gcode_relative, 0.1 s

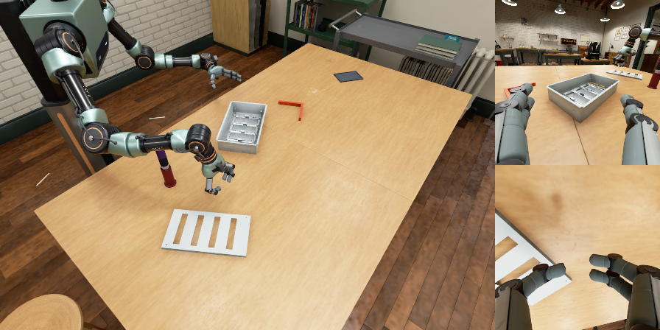R 545 -558 88, 25 0 -97, 69 70 18, 31, tips 0 -24 130, 12 24 131, -12 24 131. L 626 77 130, 39 -92 -5, -92 -39 -1, 126, tips 0 75 146, 12 -74 147, -12 -74 147. Base. Camera 535 -1221 877, 10 68 -72, 99 -16 -1

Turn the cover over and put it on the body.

T1 G91 G1 X-17.5 Y-11.7 Z-8.0 A-0.1 B2.7 C5.8 S30.6
